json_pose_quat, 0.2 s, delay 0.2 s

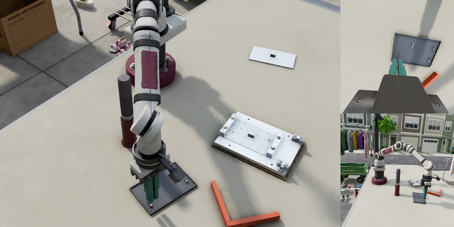R 354 -397 48, 1 1 -100, 17 98 1, 4. Camera 716 -785 821, -45 57 -69, 77 63 1
{"arm": {"position": [0.354, -0.397, 0.048], "rotation": [0.006, 0.087, 0.996, 0.005], "gripper": 0.004}}

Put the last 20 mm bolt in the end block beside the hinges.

{"arm": {"position": [0.353, -0.406, 0.028], "rotation": [0.000, 0.139, 0.990, 0.001], "gripper": 0.007}}
